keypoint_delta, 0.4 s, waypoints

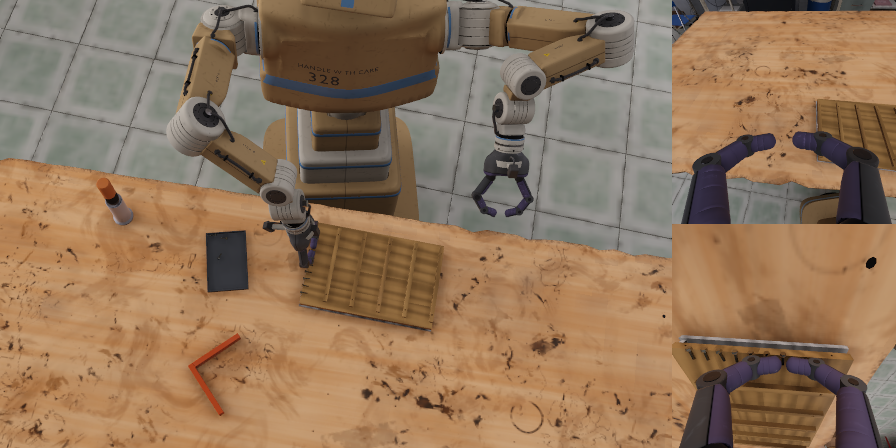R -15 1719 608, 23 97 -10, 20 5 98, 4, tips 0 -11 130, 0 10 130. L 384 1509 614, -3 67 -74, -100 0 4, 17, tips 0 17 130, 0 -16 130. Base. Camera 1742, 2 93 37, 100 -2 0

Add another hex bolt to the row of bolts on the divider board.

R500473498498499495500500504t500498500i500502500 L500500500495500500504500500t500500500i500501500 B500500500
